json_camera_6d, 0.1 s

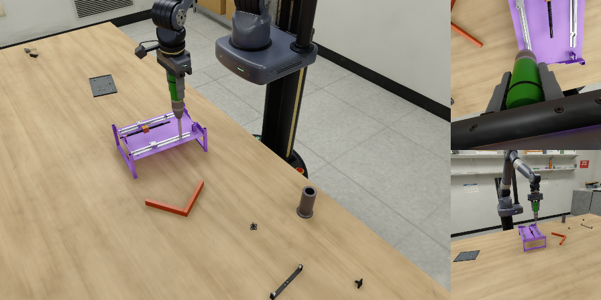R -141 -171 1056, -1 74 67, -59 -55 59, 37. Base. Camera 842, 1 -74 -67
{"arm": {"position": [-0.141, -0.171, 1.056], "rotation": [-0.807, 0.394, -0.440, -0.591, -0.548, 0.593], "gripper": 0.037}, "base": [0.000, 0.000, 0.000]}

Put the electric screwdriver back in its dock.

{"arm": {"position": [-0.137, -0.179, 1.045], "rotation": [-0.807, 0.394, -0.440, -0.591, -0.548, 0.592], "gripper": 0.027}, "base": [0.000, 0.000, 0.000]}
